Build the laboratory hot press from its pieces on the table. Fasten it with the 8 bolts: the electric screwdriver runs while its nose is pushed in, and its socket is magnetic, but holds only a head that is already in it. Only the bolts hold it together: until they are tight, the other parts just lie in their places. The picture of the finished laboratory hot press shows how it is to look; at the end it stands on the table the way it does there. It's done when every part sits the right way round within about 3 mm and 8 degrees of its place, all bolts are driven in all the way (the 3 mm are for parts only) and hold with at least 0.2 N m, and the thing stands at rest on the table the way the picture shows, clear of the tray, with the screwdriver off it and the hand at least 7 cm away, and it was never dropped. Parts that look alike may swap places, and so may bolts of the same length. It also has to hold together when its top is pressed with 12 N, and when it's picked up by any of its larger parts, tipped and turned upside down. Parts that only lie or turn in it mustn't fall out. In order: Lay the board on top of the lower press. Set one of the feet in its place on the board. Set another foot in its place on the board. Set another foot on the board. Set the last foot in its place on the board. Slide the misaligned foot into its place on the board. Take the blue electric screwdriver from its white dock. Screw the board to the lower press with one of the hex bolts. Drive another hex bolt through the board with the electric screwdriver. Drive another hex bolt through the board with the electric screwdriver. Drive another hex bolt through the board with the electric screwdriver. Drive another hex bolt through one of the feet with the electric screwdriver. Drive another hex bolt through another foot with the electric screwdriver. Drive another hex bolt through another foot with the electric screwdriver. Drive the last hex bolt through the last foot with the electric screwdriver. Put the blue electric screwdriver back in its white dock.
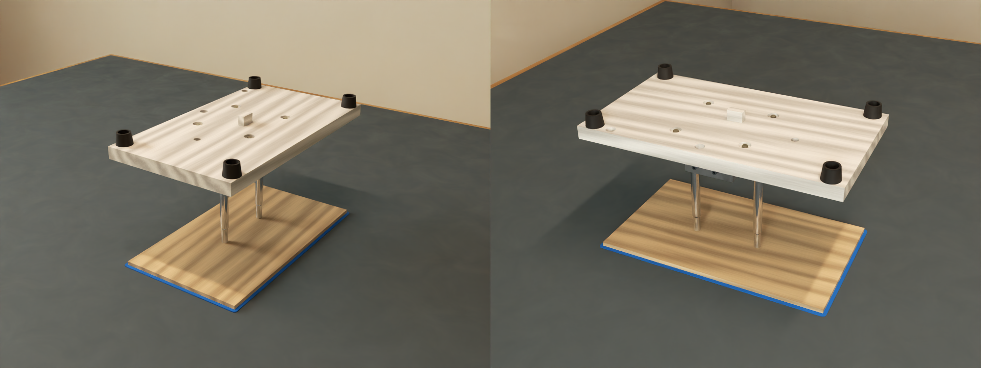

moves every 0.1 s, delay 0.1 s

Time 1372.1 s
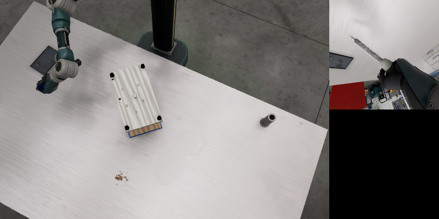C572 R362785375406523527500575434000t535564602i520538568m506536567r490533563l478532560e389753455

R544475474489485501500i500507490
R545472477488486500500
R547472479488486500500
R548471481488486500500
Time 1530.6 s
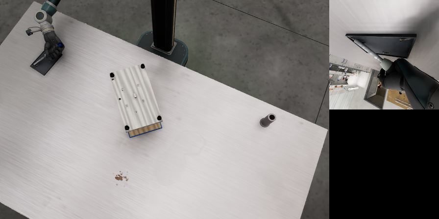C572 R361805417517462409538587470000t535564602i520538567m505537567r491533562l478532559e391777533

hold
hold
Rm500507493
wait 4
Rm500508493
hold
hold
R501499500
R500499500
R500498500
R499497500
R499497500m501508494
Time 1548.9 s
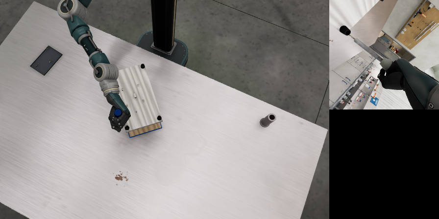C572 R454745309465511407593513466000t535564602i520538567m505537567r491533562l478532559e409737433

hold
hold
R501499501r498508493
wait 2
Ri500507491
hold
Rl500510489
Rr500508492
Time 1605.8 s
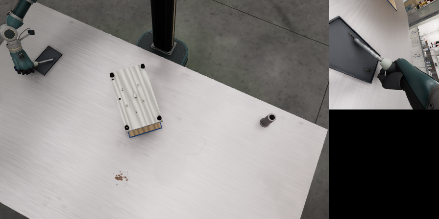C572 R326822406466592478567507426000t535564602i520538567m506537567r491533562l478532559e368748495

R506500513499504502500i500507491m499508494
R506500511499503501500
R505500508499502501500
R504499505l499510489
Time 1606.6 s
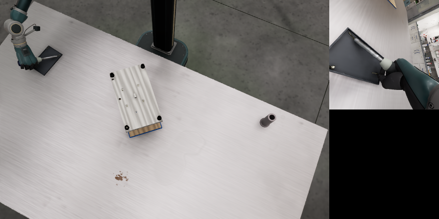C572 R329822411465592481562508422000t535564602i520538567m505537567r491533562l478532559e366746504

Rm500508493
hold
hold
R501499500r499508492
Rl500510489
hold
hold
Rm500508493
hold
hold
hold
hold
hold
hold
hold
hold
Rr499508493
hold
hold
hold
Ri501506491
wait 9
Rm501508494
hold
hold
hold
Rm500508494
hold
Rm499508493
hold
hold
R502499501r500508493
R504498501499499501500i500507491
R505498502
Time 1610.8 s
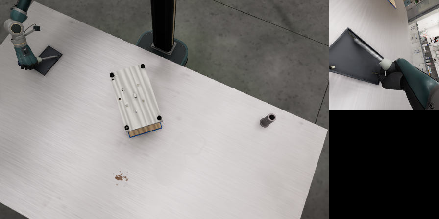C572 R329822412465591480563508422000t535564602i520538567m505537567r491533562l478532559e366746504

R505498503
hold
R502499502499501501500
hold
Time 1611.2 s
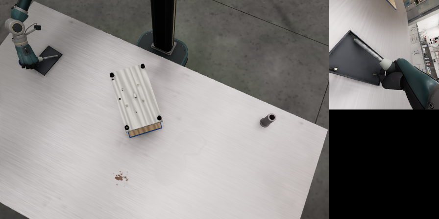C572 R330822412465591480563507423000t535564602i520538567m505537567r491533562l478532559e366746506

hold
hold
Rr499508493
hold
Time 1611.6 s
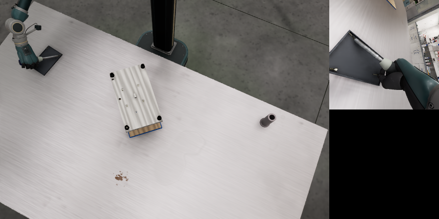C572 R330822412465591480562507422000t535564602i520538567m505537567r491533562l478532559e366746506

hold
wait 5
Rr499508492
hold
hold
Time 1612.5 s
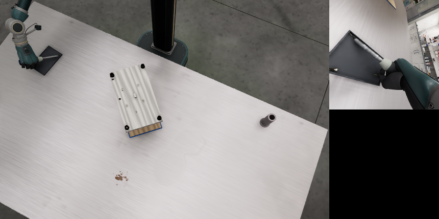C572 R330822412465591480562507422000t535564602i520538567m505537567r491533562l478532559e366746506

hold
hold
hold
hold
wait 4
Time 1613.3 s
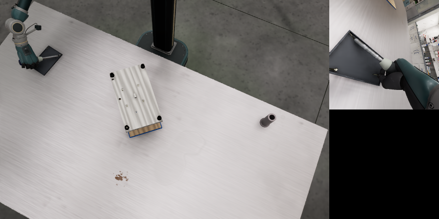C572 R330822412465591480562507422000t535564602i520538567m505537567r491533562l478532559e366746506

Ri501506490
Rr499508493
hold
hold
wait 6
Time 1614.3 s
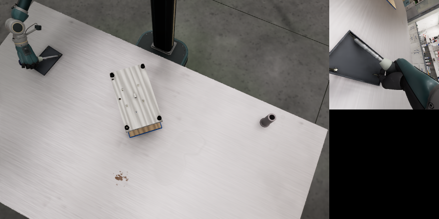C572 R330822412465591480562507422000t535564602i520538567m505537567r491533562l478532559e366746506

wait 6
Ri500507491
hold
hold
hold
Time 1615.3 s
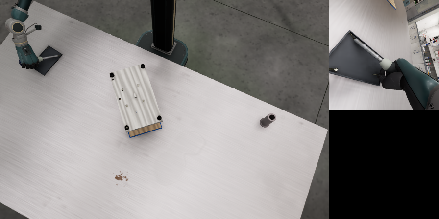C572 R330822412465591480562507422000t535564602i520538567m505537567r491533562l478532559e366746506

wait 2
R501499502503501503500
R500500504508504505500
R499499506511507507500e496487495
R499496507511508510500
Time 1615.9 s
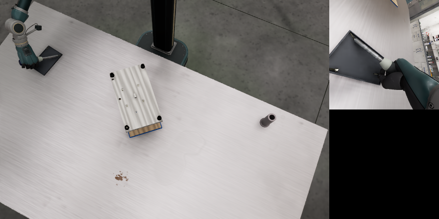C572 R329822414461591489559515421000t535564602i520538567m505537567r491533562l478532559e365743504

R499494507510508511500
R500495507510507510500
R500497507511508508500i501506491
R500498506512508507500
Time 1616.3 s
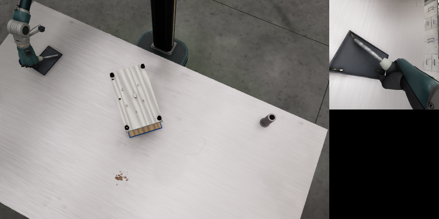C572 R328821417449586508547535419000t535564602i520538567m505537567r491533562l478532559e364739503

R500499505513508507500
R500500504514508506500
R500499504514507506500
R501497504513507508500
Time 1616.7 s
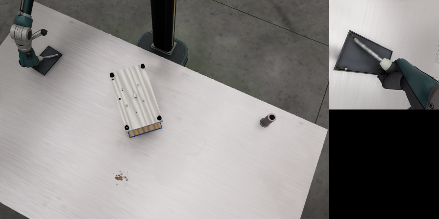C572 R327821420445578530534554423000t535564602i520538567m505537567r491533562l478532559e365739495

R501495505512508509500
R502494504511508509500
R501495504512507508500
R501497503513507506500
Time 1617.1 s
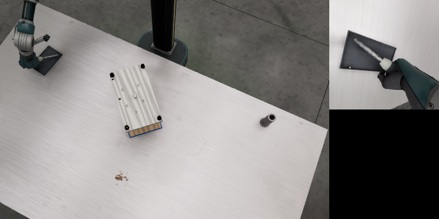C572 R326818423441565549520570431000t535564602i520538567m505537567r491533562l478532559e366739487

R501499503514507505500
R501499503515507505500
R501498503515506506500
R502497502514506507500
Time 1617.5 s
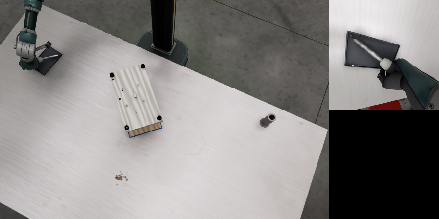C572 R326818425443549566509584446000t535564602i520538567m505537567r491533562l478532559e371741475

R502496502513506508500
R502494502512506509500
R502495502509504507500
R502497501504502504500
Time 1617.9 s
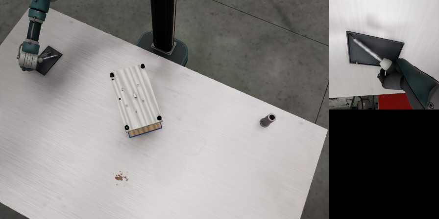C572 R326815426446529579496593463000t535564602i520538567m505537567r491533562l478532559e377744465

Rm501508494
hold
Rr500508492
hold
Rm500508493
hold
Rr499509494
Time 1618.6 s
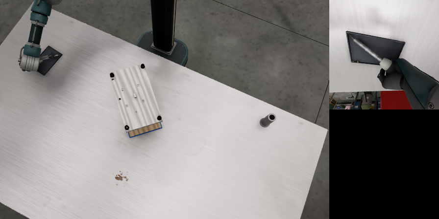C572 R327815426446527580495593465000t535564602i520538567m505537567r491533561l478532559e377744464

Ri500507491m499508493
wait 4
R502499501
R502499502r498509495e500497499
R502498502
R503497501
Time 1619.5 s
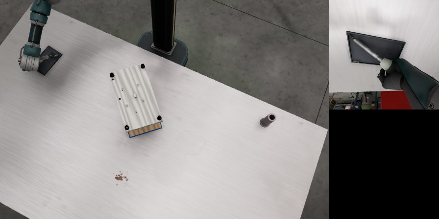C572 R327815426446527580494593465000t535564602i520538567m505537567r490533562l478532559e377743464

R503497501
R503497501
R503496501
hold
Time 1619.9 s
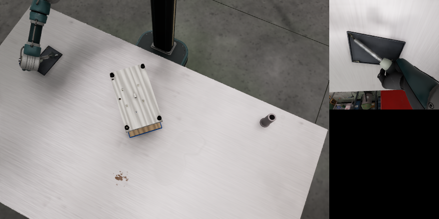C572 R327814427446526580493593465000t535564602i520538567m505537567r490534563l478532559e376742465

R503496501
R503496501r500508493
R503495501i501506490m500507493
R502495500
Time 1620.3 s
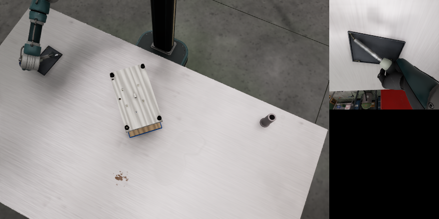C572 R327813427445526580493593465000t535564602i520538567m505537567r491533563l478532559e376742465

R502495500
R501494500
R500493500i500506490
R499492499
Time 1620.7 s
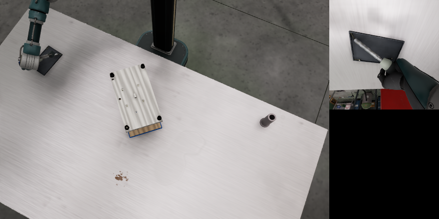C572 R327811426446526580493593464000t535564602i520538567m505537567r491533563l478532559e376741465

R499492499r499508493
R500494500
R501496501
hold
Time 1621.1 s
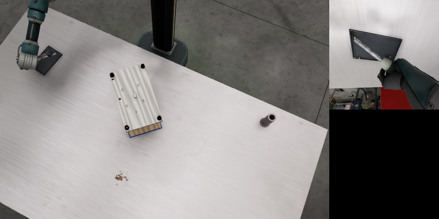C572 R326810426446526580494593465000t535564602i520538567m505537567r491533563l478532559e375740465

hold
hold
hold
Rr499508492
hold
hold
hold
Rr499509494
hold
hold
hold
hold
Rr499509495
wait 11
Rr498509495
hold
Rm500508494
Ri501506490r499509494
hold
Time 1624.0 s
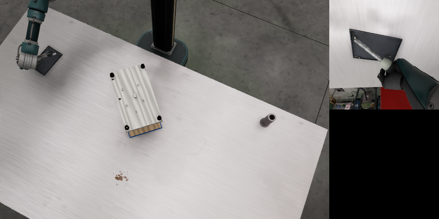C572 R326809426446526580493593465000t535564602i520538567m506537567r490534563l478532559e375740465

hold
hold
hold
hold
Rm500507493
hold
Rr500508493
hold
Ri500506490
hold
hold
hold
hold
hold
Rr499508493
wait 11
Rr498508492
hold
hold
hold
Rr499509494
hold
Rm499508493
hold
Rr499509495
hold
hold
hold
hold
hold
Rm500507493
hold
hold
Rr499510495
hold
hold
Rm500508493
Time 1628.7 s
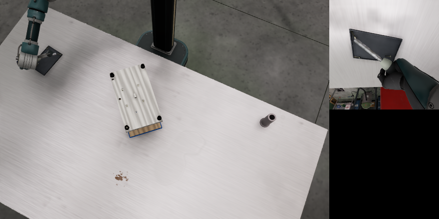C572 R326809426446526580493593465000t535564602i520538567m506537567r491533563l478532559e375740465

hold
hold
Rr500509494
hold
hold
Rr499509493
hold
hold
hold
hold
Rm501508493r499508493
hold
hold
hold
hold
Rm499508493
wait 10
Rr498509493
hold
hold
hold
Rr499509494
hold
hold
Rr499509495
hold
hold
hold
hold
Ri501506489
hold
hold
hold
hold
Rr499510495
hold
hold
hold
Ri500506490r499509495
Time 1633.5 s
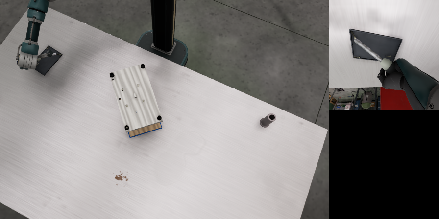C572 R326809426446526580493593465000t535564602i520538567m505537567r491534563l478532559e375740465

hold
hold
hold
Rm501508493r499509494
hold
hold
Rr499509493
hold
Rm499507493
hold
hold
hold
hold
Rr499508493
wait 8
Rm500508494r500509493
hold
hold
hold
Rr499509494
